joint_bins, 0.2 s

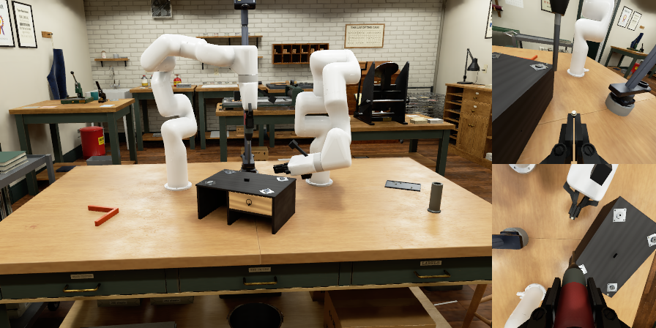R joints 52 -18 3 118 1 80 -37, 276 -8 336, 0 1 -100, 100 4 0, 36. L joints 8 5 -7 152 63 86 -149, 275 116 139, -40 -88 -25, -92 36 18, 2. Camera 1756 -84 585, -96 4 -27, 5 100 -1

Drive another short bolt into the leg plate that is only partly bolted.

131 148 138 108 129 128 141 0 128 128 128 128 128 128 128 0
